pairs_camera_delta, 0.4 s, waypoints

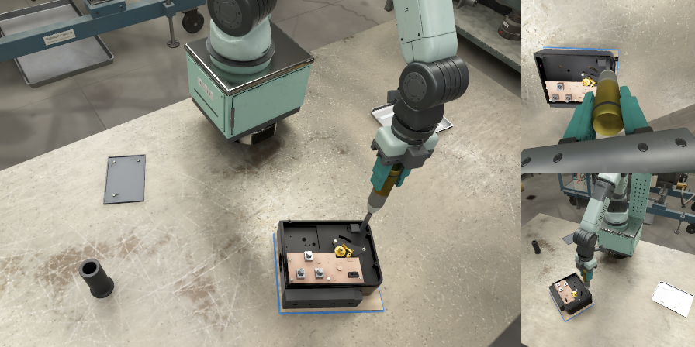R 243 11 749, -7 67 74, 96 -16 23, 33. Camera 829, 8 -60 -80

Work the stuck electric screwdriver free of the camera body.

position x=-1 y=+0 z=+1 rotation rx=-0.3 ry=-0.5 rz=+0.2 grip=-33
